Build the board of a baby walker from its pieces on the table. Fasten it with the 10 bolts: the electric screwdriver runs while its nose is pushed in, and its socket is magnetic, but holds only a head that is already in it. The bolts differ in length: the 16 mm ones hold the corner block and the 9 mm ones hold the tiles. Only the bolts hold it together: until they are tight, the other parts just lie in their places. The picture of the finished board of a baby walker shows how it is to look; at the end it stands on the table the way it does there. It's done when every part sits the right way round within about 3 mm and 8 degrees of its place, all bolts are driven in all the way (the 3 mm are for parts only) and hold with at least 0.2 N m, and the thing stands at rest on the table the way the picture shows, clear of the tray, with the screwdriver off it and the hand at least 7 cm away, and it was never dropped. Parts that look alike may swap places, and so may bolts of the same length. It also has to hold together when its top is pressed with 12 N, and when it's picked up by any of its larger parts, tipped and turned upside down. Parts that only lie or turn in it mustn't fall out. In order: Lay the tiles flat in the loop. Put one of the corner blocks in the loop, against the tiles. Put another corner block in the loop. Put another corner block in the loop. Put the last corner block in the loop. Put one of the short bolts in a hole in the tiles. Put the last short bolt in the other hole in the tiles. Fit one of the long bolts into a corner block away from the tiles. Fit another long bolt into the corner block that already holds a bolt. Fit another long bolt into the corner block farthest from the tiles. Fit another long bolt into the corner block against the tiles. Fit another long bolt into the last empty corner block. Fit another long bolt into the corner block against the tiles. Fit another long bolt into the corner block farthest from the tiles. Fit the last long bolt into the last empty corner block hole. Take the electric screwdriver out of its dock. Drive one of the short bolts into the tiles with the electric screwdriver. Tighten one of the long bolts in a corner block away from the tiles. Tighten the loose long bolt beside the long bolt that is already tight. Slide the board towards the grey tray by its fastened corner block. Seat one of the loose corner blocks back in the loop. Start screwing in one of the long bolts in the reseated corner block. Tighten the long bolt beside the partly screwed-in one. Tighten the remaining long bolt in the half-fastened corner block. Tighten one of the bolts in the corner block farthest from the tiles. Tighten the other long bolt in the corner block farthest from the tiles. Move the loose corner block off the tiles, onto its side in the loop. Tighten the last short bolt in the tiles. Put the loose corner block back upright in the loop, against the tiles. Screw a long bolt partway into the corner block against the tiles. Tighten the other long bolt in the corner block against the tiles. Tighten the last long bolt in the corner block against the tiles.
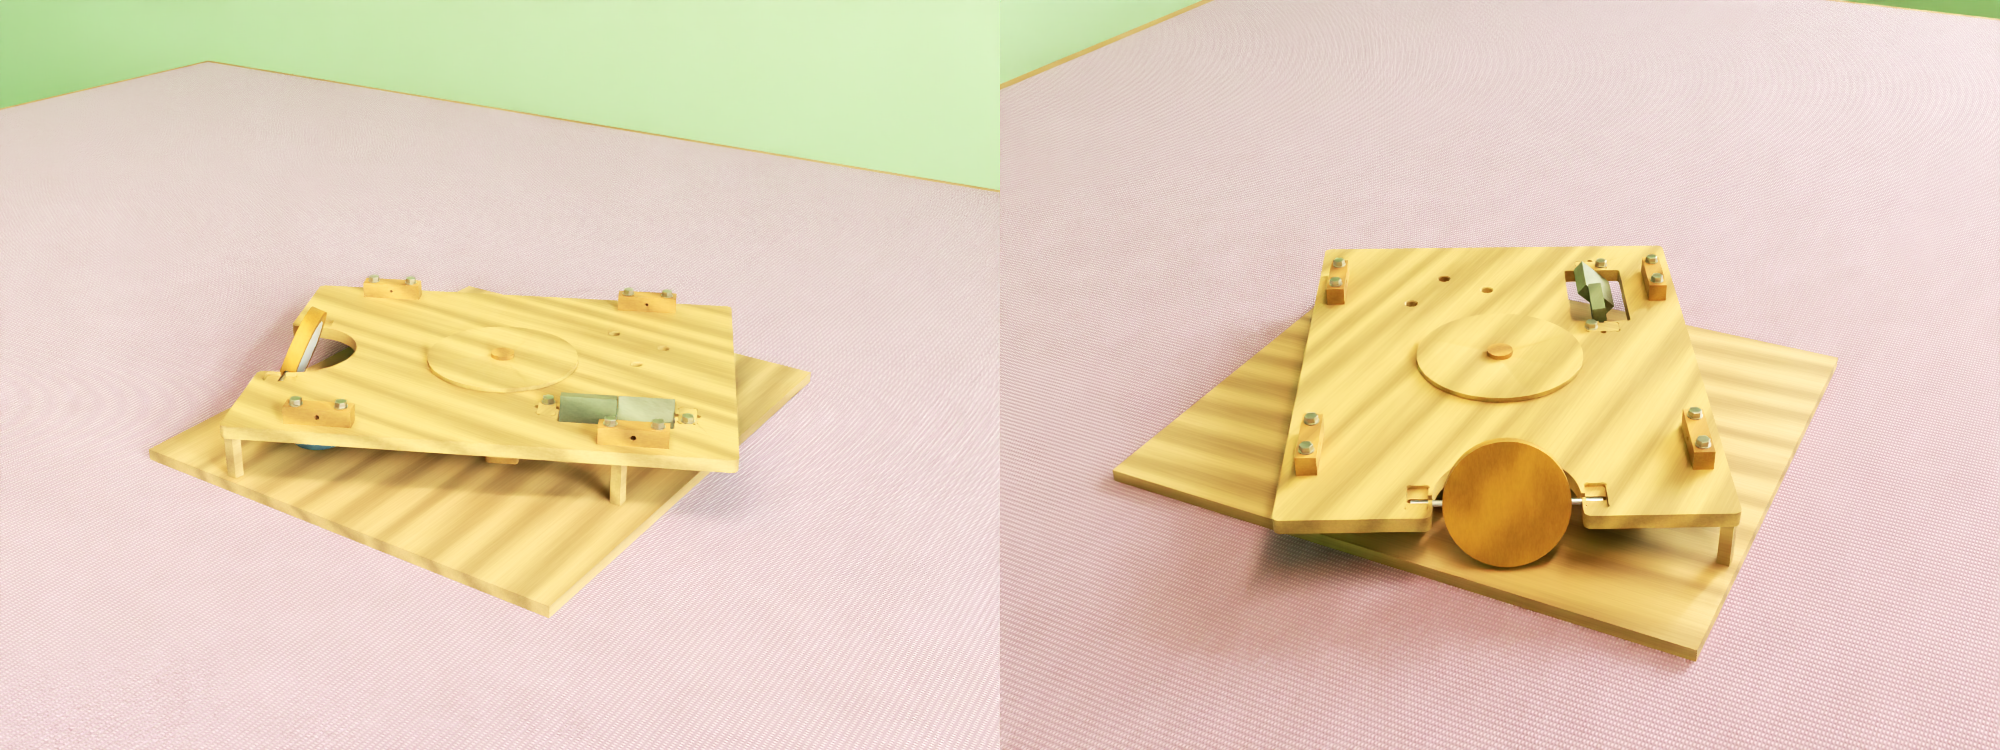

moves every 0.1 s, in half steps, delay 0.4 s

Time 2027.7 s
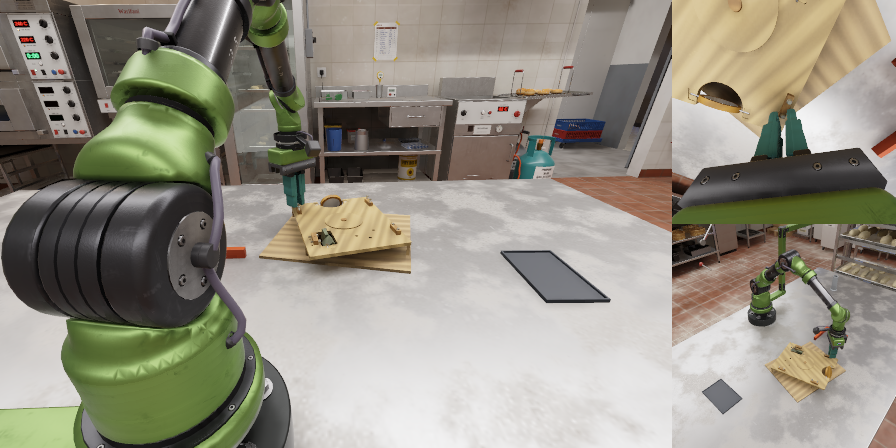C526 R471570416501600500438501422011e471476347

R501498496500422500500
R503500494499422499500
R501500496499422499500
R500500497500430500500
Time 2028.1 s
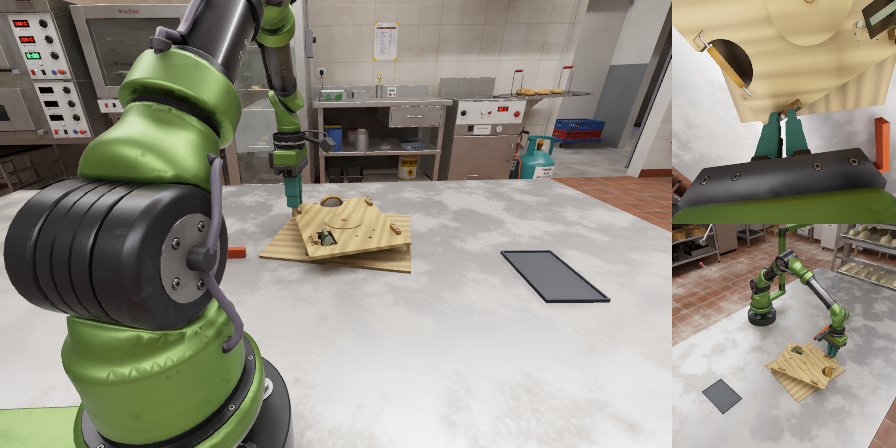C526 R470570415500600501490501401011e474476346

R501500499500446500500
R501502499500464500500
hold
R500500500500496500500
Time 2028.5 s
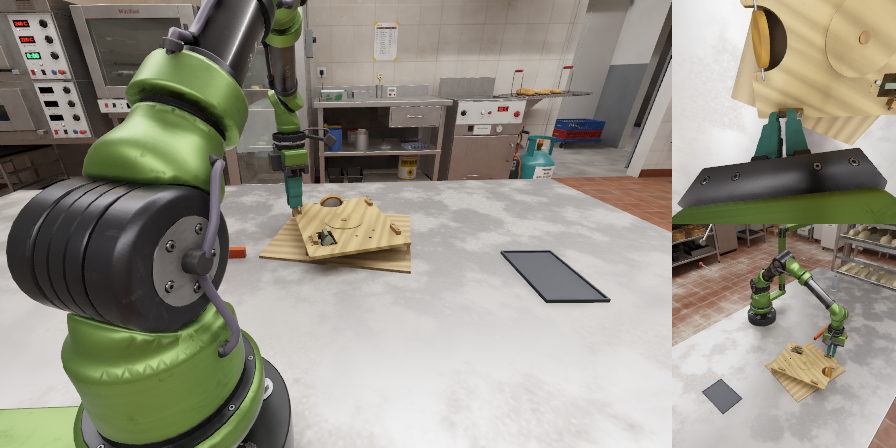C526 R470570414501600500546500411011e478476346

hold
R500500500
hold
hold
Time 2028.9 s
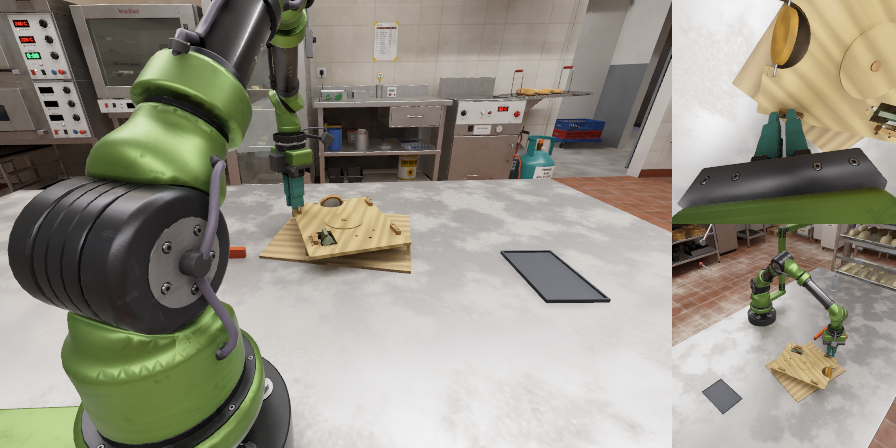C526 R471570414500600500564500423011e480477345

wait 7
R500500500500500500497
hold
hold
R500500500500500500497
hold
hold
R500500500500504500508
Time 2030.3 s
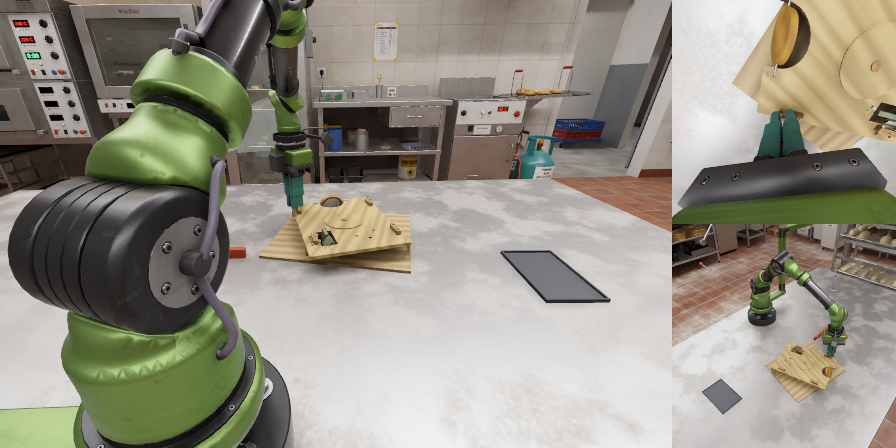C526 R471570414501600500564500423007e480477345

R499500501500518500500
R500500503500536500500
R499500504500558500500
R500500506500572500500
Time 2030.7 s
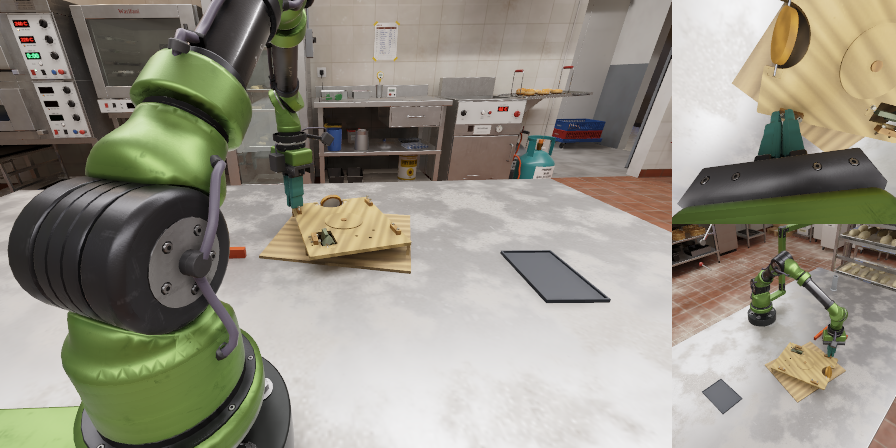C526 R471570414501600500564500423006e480477345

R500500506500576500500
R502500504501576501500
R502500504501578499500
R502502504501578499500
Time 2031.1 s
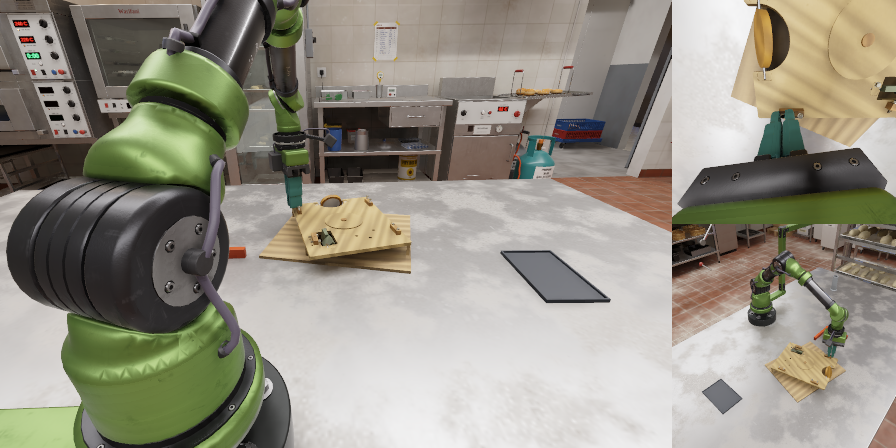C526 R470570414501600500536500407006e478477346

R502500504500578500500
R502500504500578500500
R502500504500578500500
R503500503500576500500
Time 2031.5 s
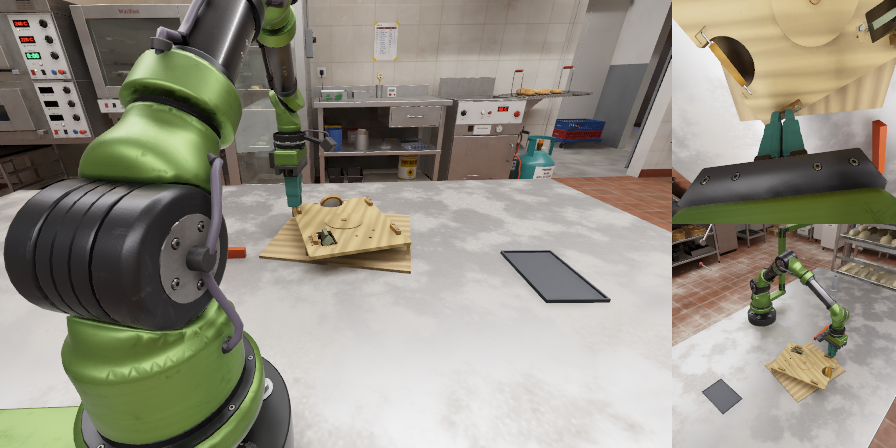C526 R470570415500600500487500401006e475476346

R503500503500576500500
R503500503500578500500
R503502503500578500500
R504502501500578500500
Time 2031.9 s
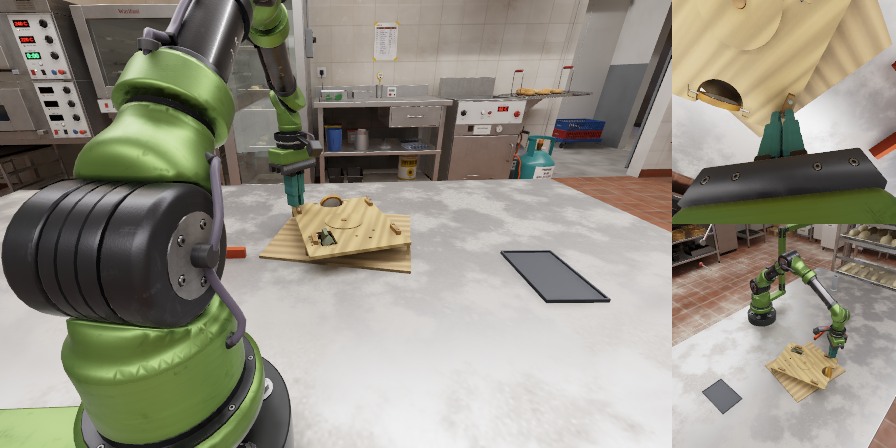C526 R471570416500600500430500429006e471477347

R504500501500578500500
R504500501500578500500
R504500501500576500500
R503500500501576499500
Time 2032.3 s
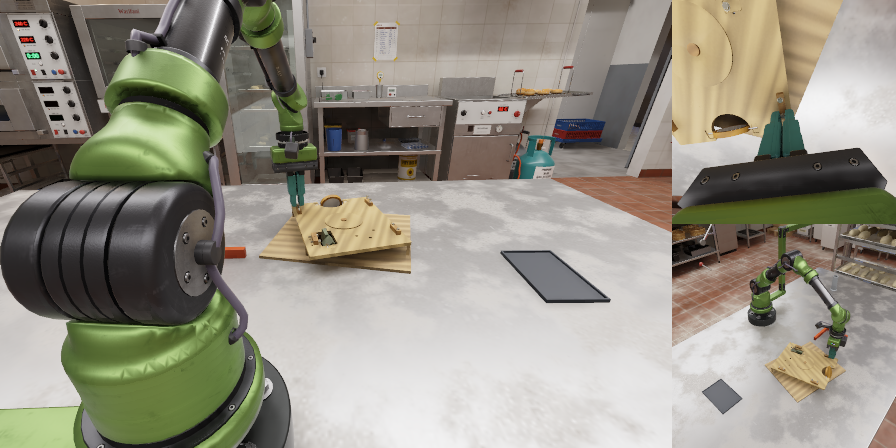C526 R472570416500600500402500479006e467477348

R504500498501578499500
R504500498501578501500
R503500497500578500500
R503500497500578500500
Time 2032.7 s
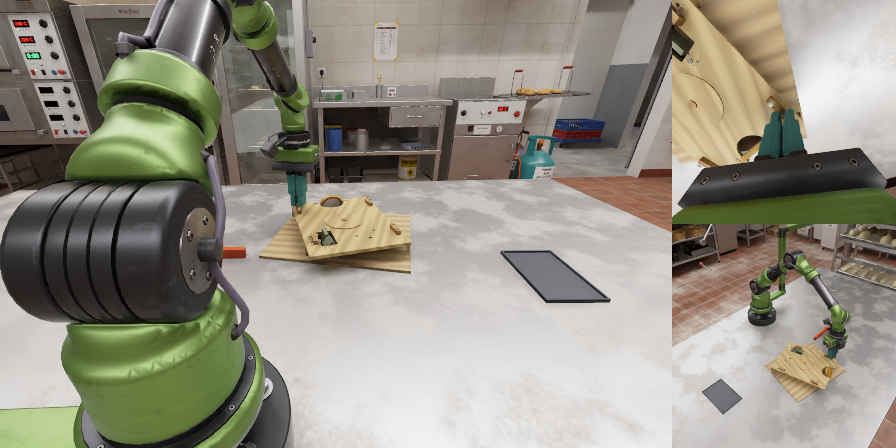C526 R473570416500600499406500535006e464477348

R501500496500578500500
R501500496500576500500
R501500496500576500500
R500500497500572500500
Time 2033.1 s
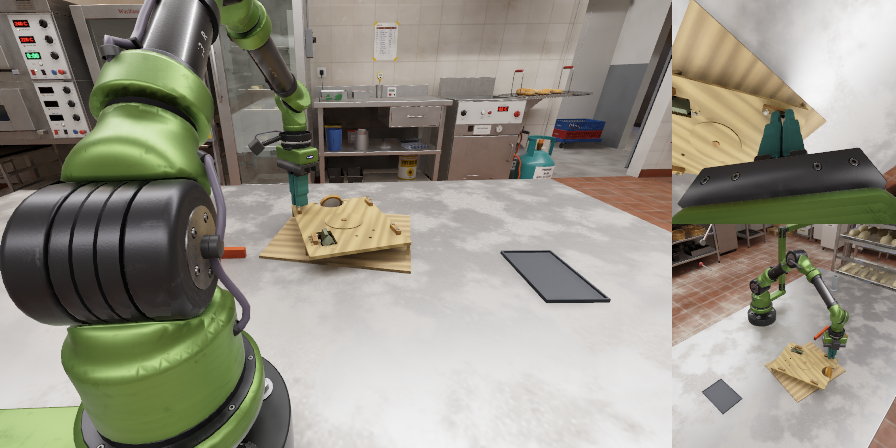C526 R473570416500600500440500580006e460477348

R500500497500558500500
R499500499500542500514
R500500500500522500505
R500500500
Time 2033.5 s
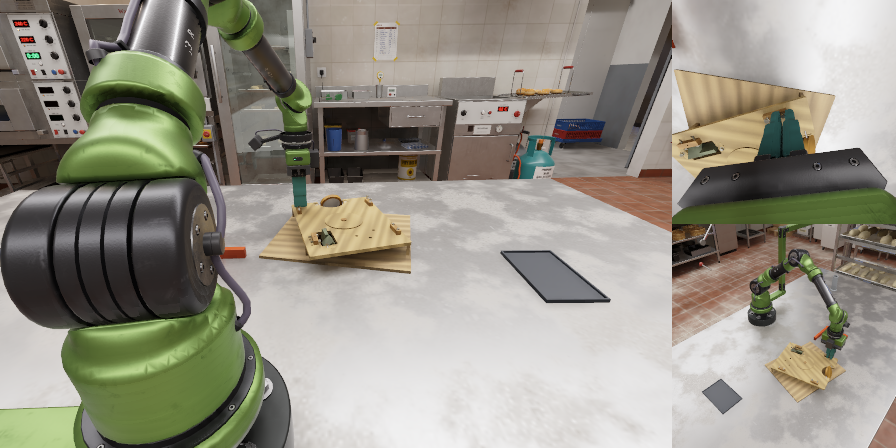C526 R474570415500600500493500600006e456478348

hold
R500502500500494500500
R500500500500480500500
R501500501500462500500
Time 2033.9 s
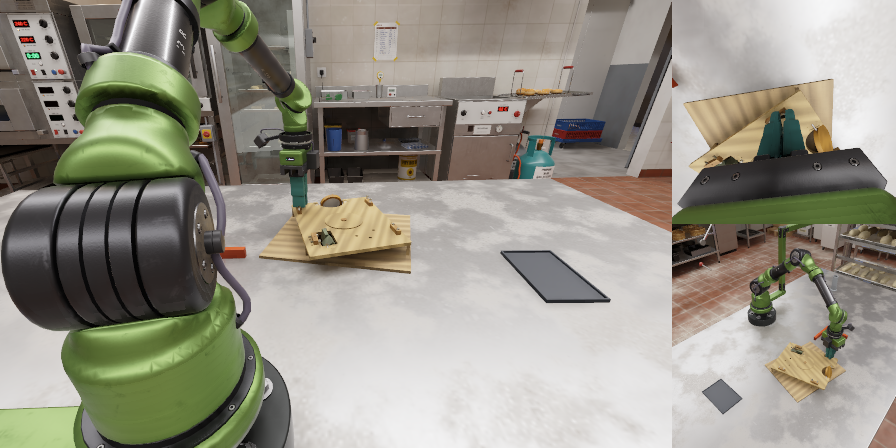C526 R474570415500600500519500598015e454478348

R503500503500442500500
R499500504500428500500
R499498504500424500500
R499498504500424500500
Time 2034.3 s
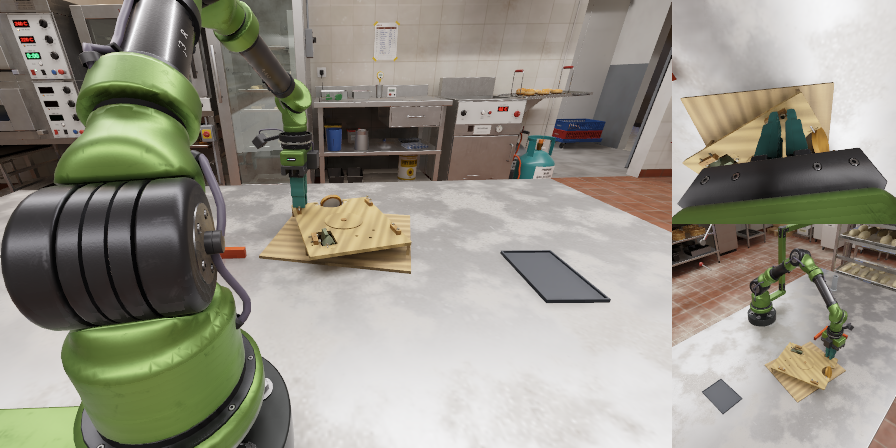C526 R473570415500600500509500600011e454478348

R500500503500422500500
R497500503500422500500
R496500504500422500500
R496500504500422500500
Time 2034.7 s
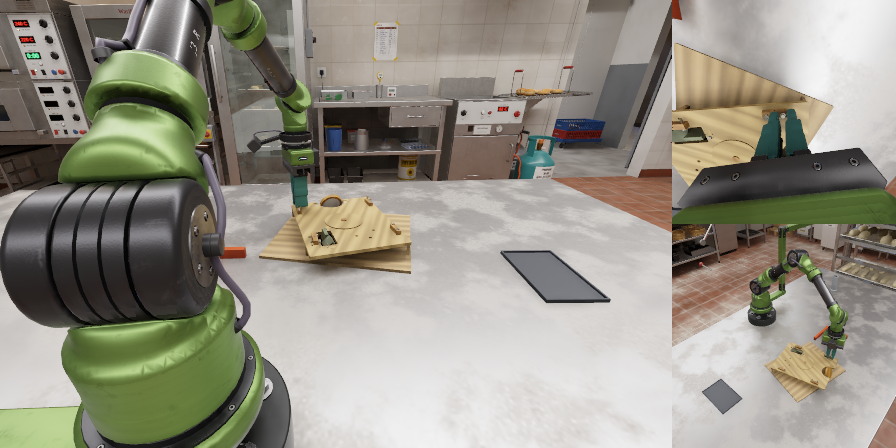C526 R474570416500600500458500591011e458477348

R496502502500422500500
R497502500500424500500
R497500500500424500500
R497500500500422500500
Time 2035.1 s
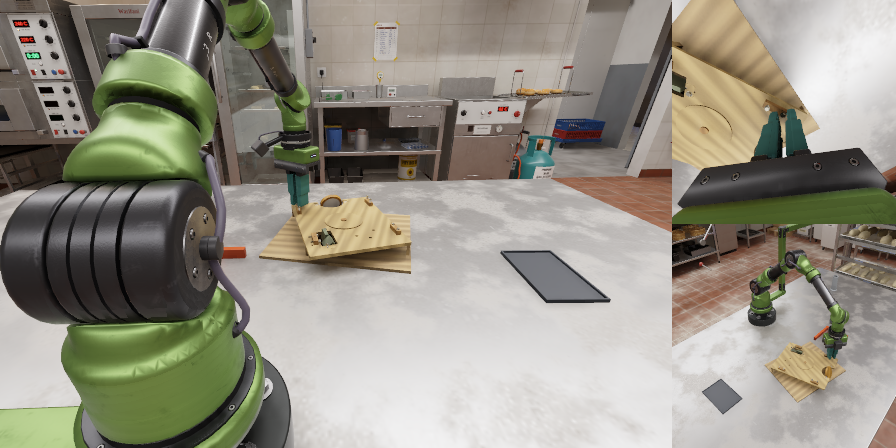C526 R473570416500600500415500553011e462477348

R496500499500422500500
R497500497500422500500
R496500499500422500500
R497500497500424500500
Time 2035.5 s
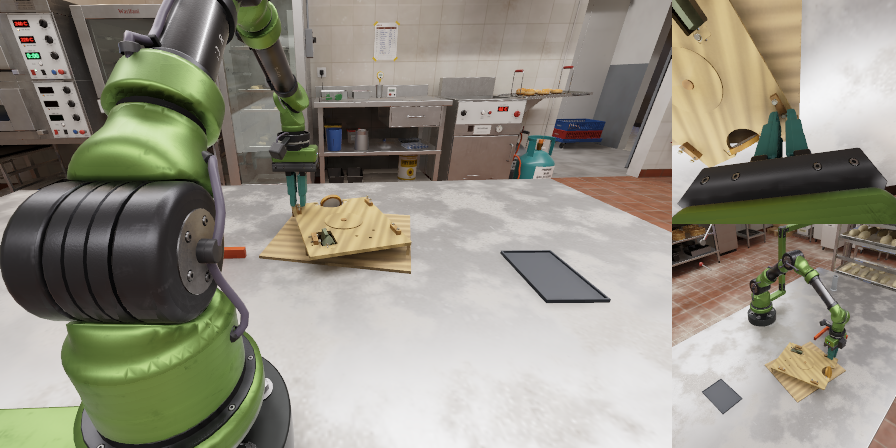C526 R472571417500600500400500499011e466477348

R496500496500424500500
R497500497501422499500
R497500497501422499500
R497500497500422500500
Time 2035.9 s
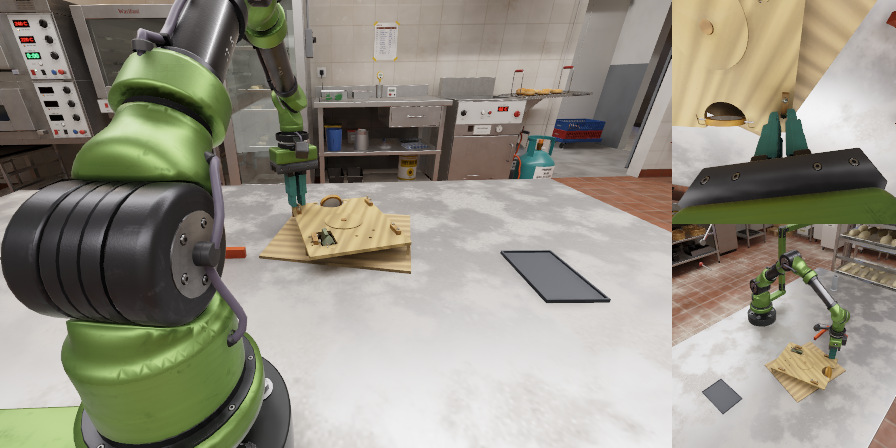C526 R471571416500600500417500445011e469477348

R498500496500424500500
R500500494499424499500
R500500494499422499500
R500500494500422500500
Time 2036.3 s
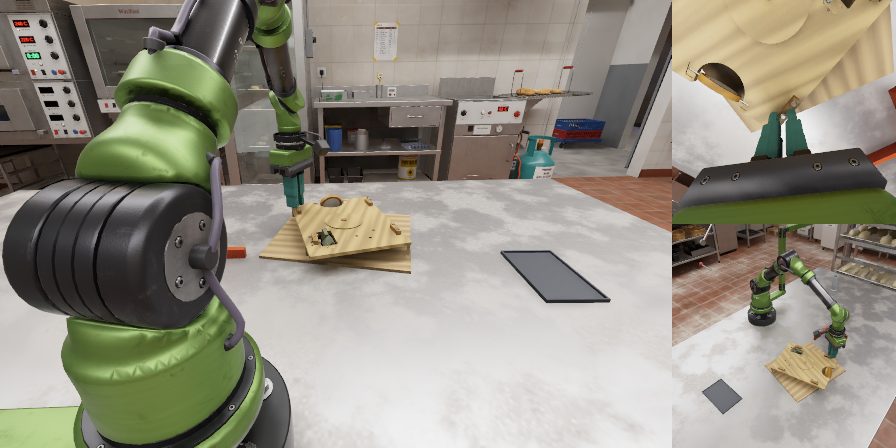C526 R471571416500600501460501408011e472476347

R501500496500422500500
R503500497500428500500
R501500499500442500500
R500500500500460500500
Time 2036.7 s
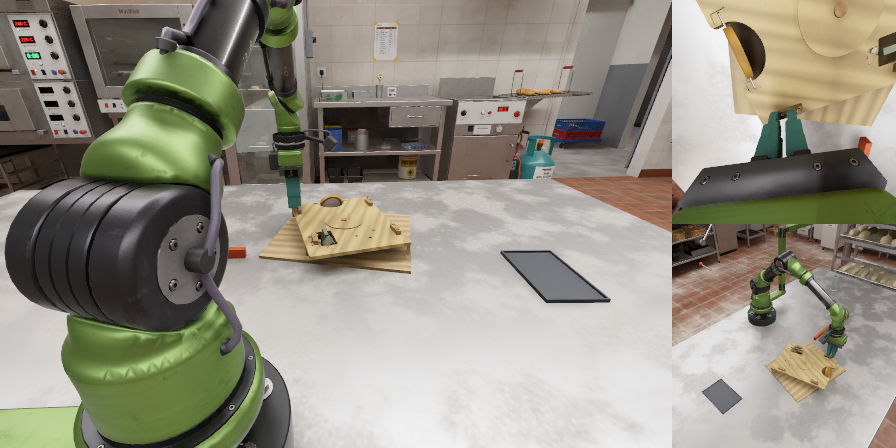C526 R470571414501600500516500401011e476476346

R500500500500480500500
hold
hold
hold
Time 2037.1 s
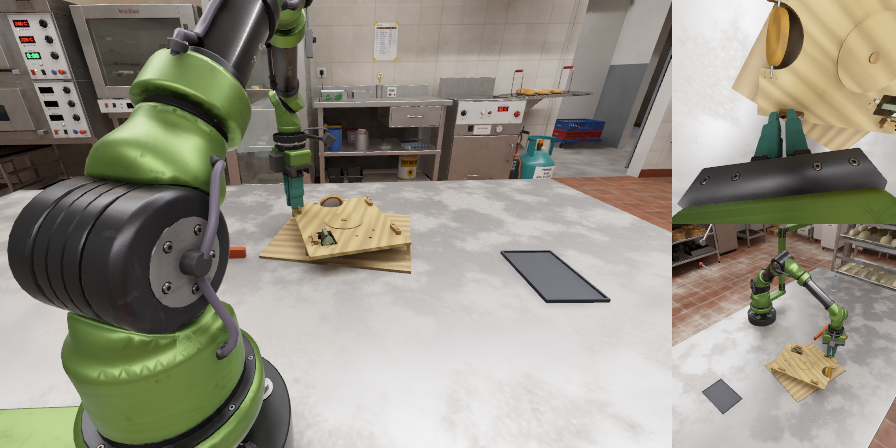C526 R471570414500600501560500420011e479477345

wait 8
R500500500500500500497
R500500500500500500508
hold
hold
R500500500500500500497
hold
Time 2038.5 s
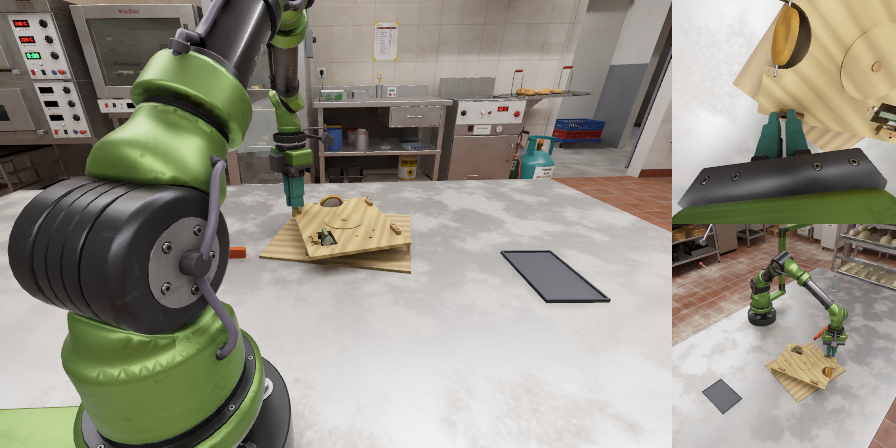C526 R471571414500600501564500423011e480477345

R500500500500500500497
hold
hold
hold
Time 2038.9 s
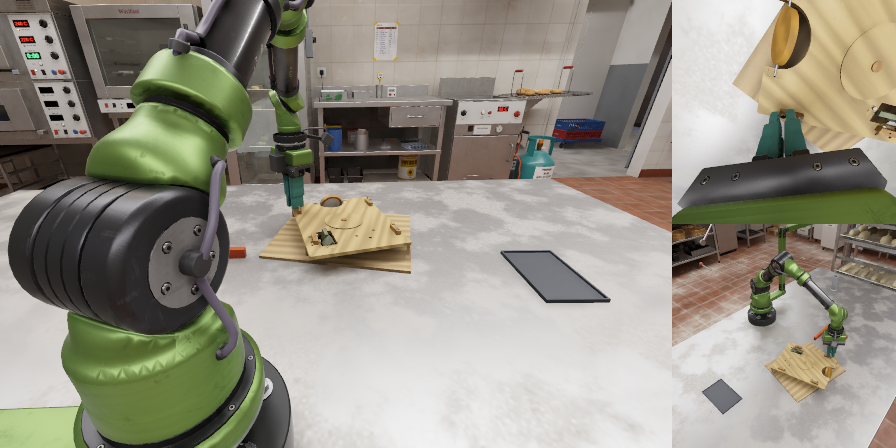C526 R471571414500600501564500423009e480477345

R500500500500506500500
R499500501500522500500
R499500501500542500500
R499500501500560500500
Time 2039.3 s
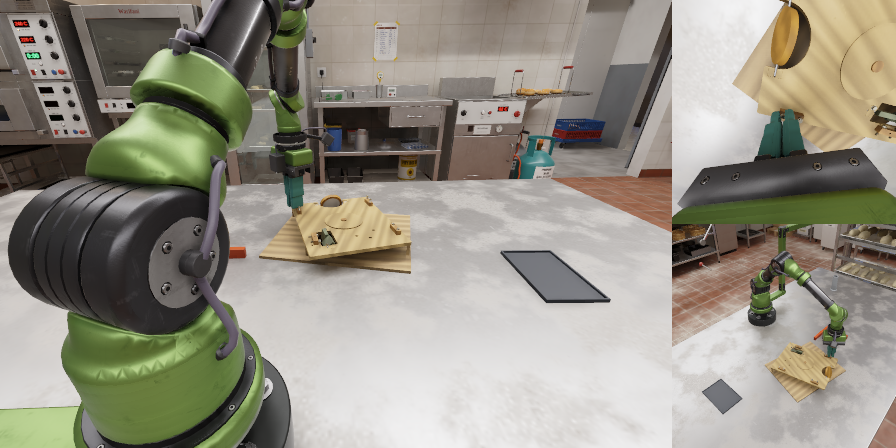C526 R471571414500600501564500423006e480477345

R499500504500572500500
R499500504500578500500
R500500503500578500500
R502500504500576500500
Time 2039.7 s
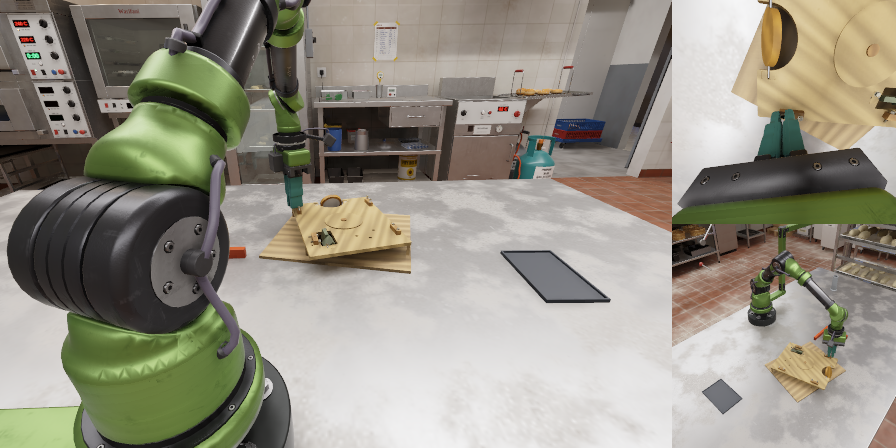C526 R471571414500600501546500411006e479477346

R502500504500576500500
R502498504500578500500
R504498504500578500500
R504498504500578500500
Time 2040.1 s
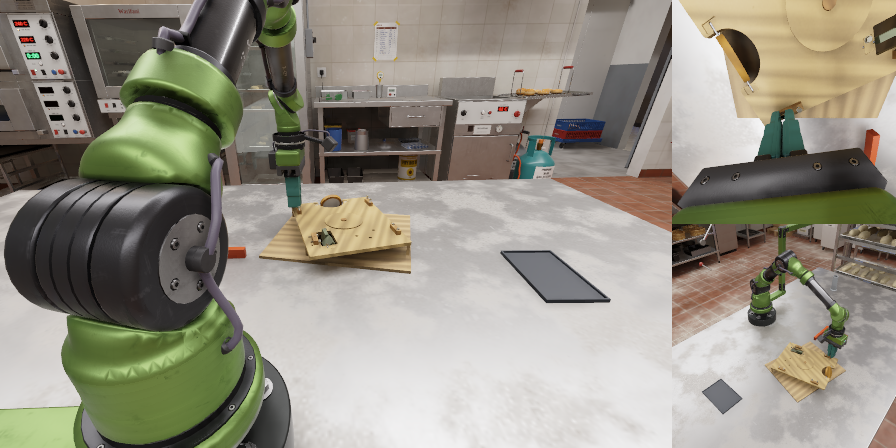C526 R470571415501600500491500400006e475476346

R504498501500578500500
R503500500500578500500
R504500501500578500500
R504500501500576500500
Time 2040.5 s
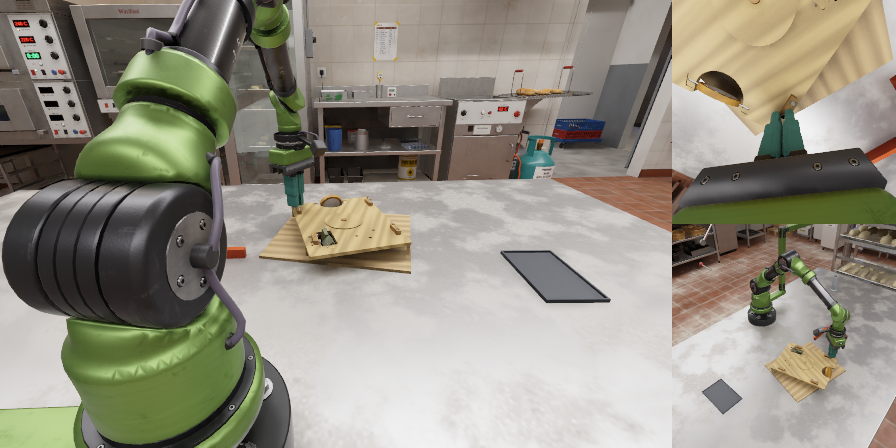C526 R471571416500600500438500421006e472477347

R504500501501576499500
R504500501501578499500
R504500501500578500500
R504498501500578500500
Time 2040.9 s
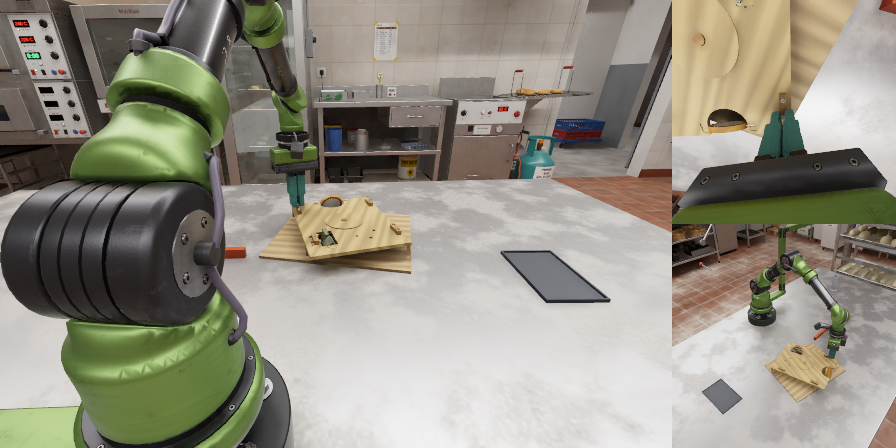C526 R472571416500600500405500468006e468477347

R503498500500576500500
R504498498500576500500
R503498497500578500500
R503498497500578500500
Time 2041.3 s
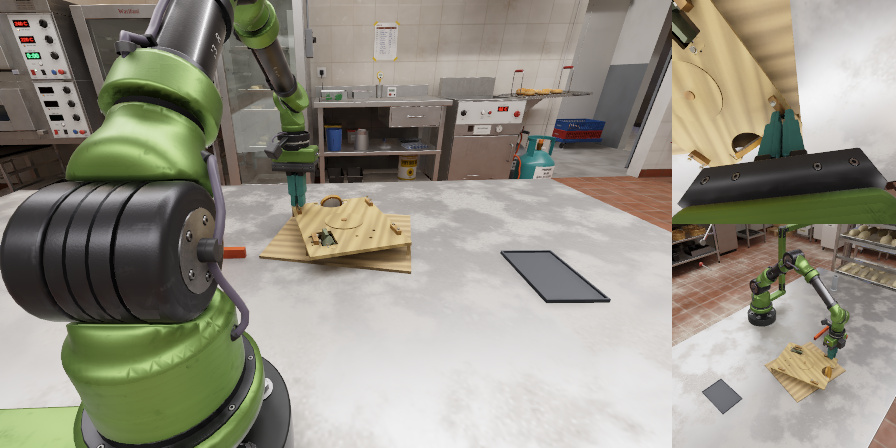C526 R472571416500600500403500524006e465477348

R503498497500578500500
R503498497500578500500
R501500496500578500500
R501500496500576500500
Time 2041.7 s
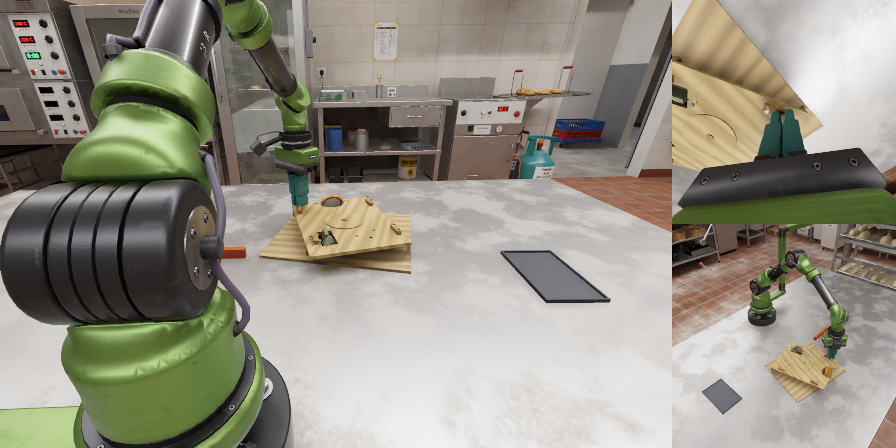C526 R473570416500600500431500573006e461477348

R500500497500570500500
R498500496500556500500
R498500496500536500505
R499500499500516500500
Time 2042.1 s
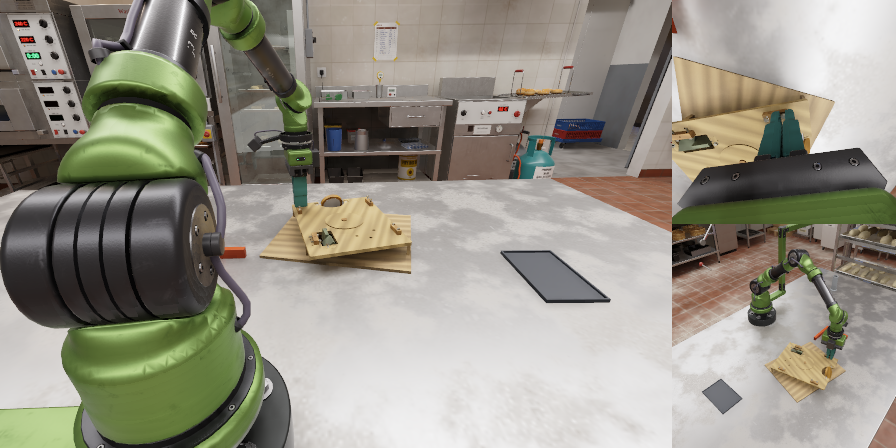C526 R474571415500600500482500598006e457477348

hold
hold
R500500500500492500500
R500500500500478500500
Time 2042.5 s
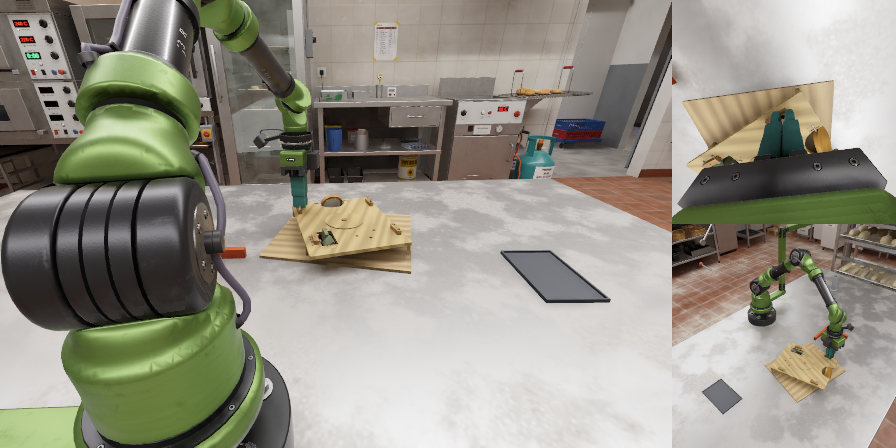C526 R474571415500600500517500598006e454478348

R500500503500458500500
R502500504500440500500
R499500504500428500500
R499500504500422500500
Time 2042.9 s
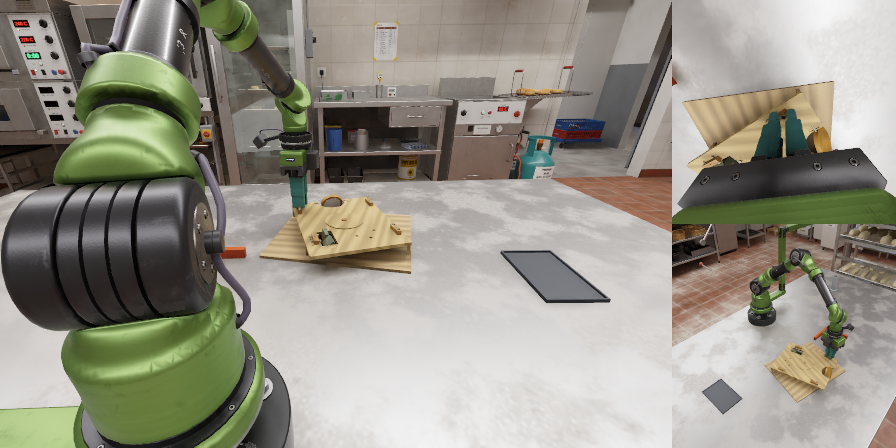C526 R473571415500600500514500599011e454478348

R499500504500422500500
R500500503500422500500
R497500503500422500500
R496500502500422500500
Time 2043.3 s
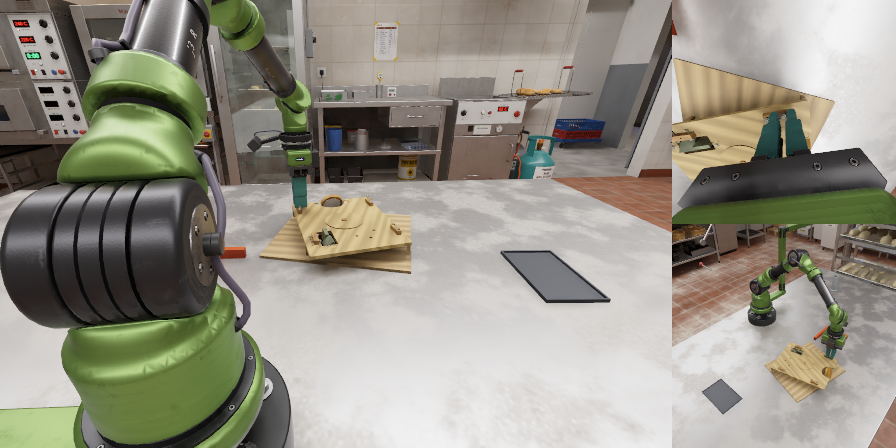C526 R473571415500600500469500595011e457477348

R496500502500424500500
R496500502500424500500
R496498502500422500500
R496500502501422499500
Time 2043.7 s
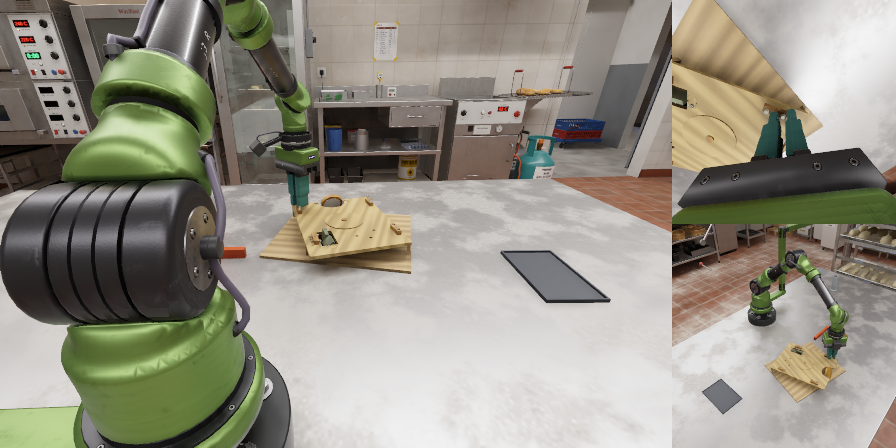C526 R473571416500600500422500563011e461477348

R496500502501422499500
R494500500499422499500
R497500497499424499500
R497500497500424500500
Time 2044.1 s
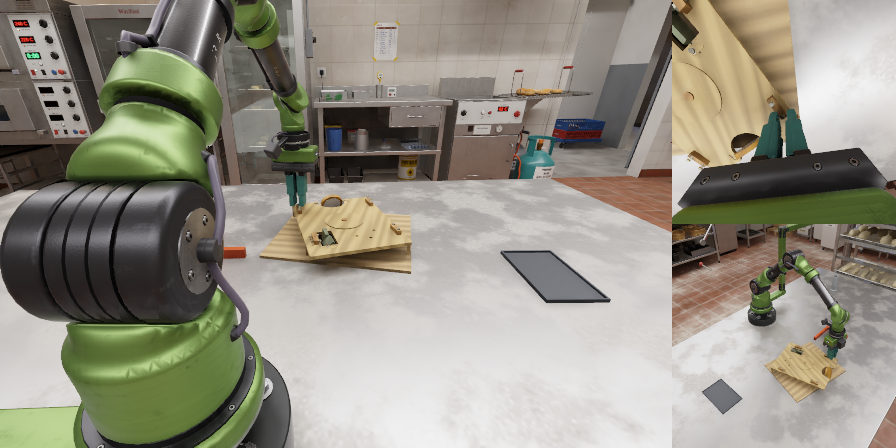C526 R472570416500600500401500510011e465477348

R497500497500422500500
R497500497500422500500
R498500496500422500500
R498500496500424500500
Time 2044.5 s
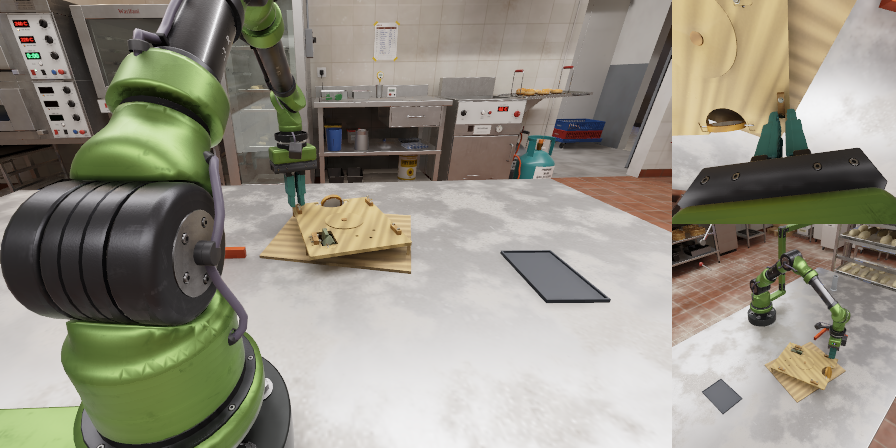C526 R471571416501600500411501455011e468477348

R498500496500424500500
R500500494500422500500
R500500494499422499500
R500500497499422499500
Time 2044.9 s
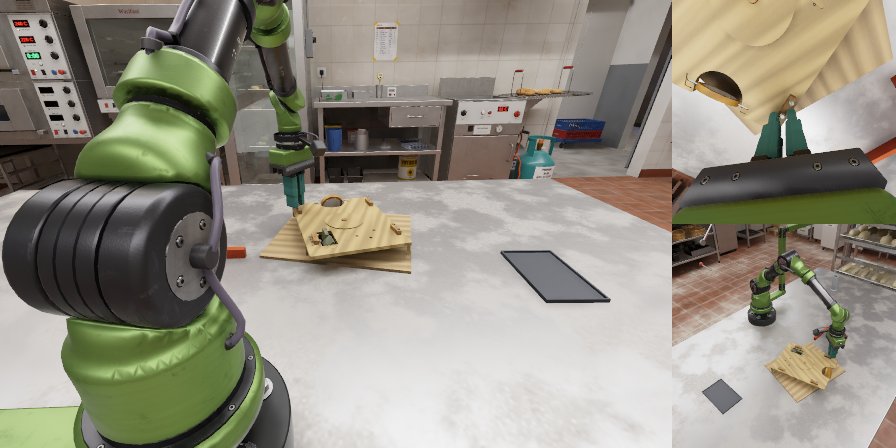C526 R471571416500600500450501413011e472476347

R501500499500422500500
R500500497500422500500
R501502496500430500500
R503502497500446500500
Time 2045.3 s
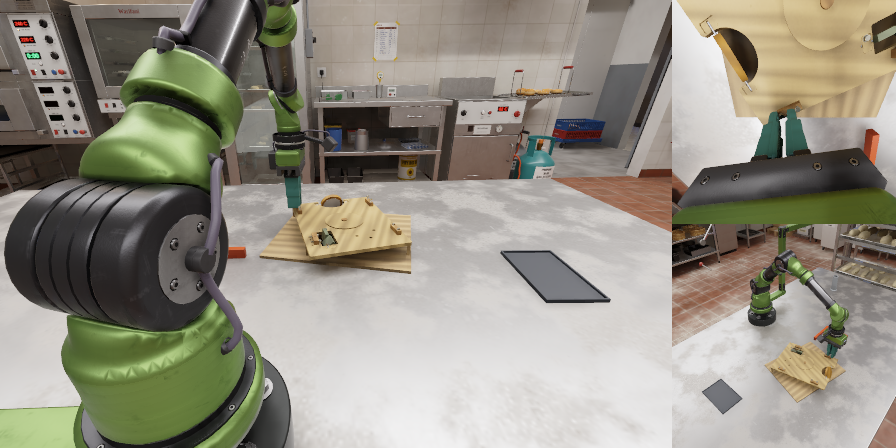C526 R470571415501600500505500400011e475476346

R501500499500464500500
hold
R500500500500496500500
hold
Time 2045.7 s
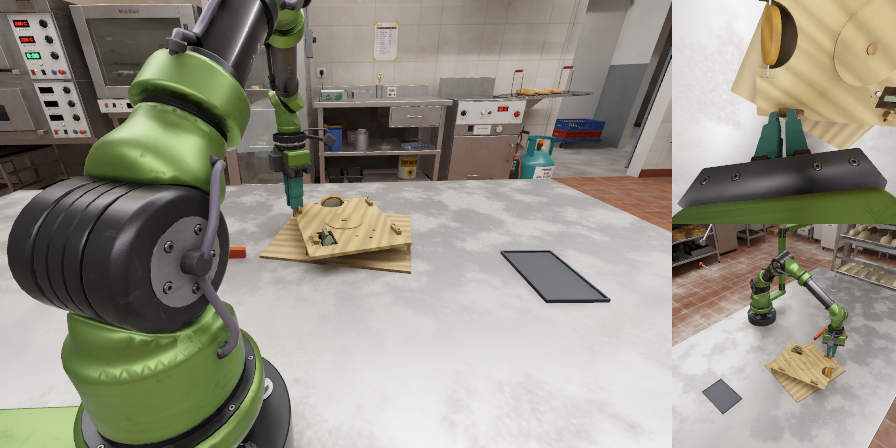C526 R471571414500600500555500416011e479477346

hold
hold
hold
hold
